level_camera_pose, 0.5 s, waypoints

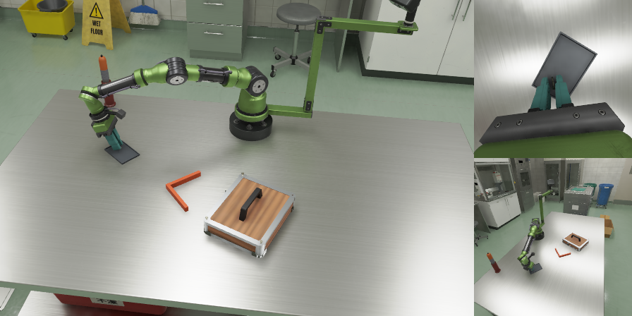R -413 1073 1347, 31 95 -3, -9 0 -100, 15. Camera 1092, 2 64 77, 100 -3 0
R397768587531595497491500400015

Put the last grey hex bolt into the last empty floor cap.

R397768587531595497490500400000
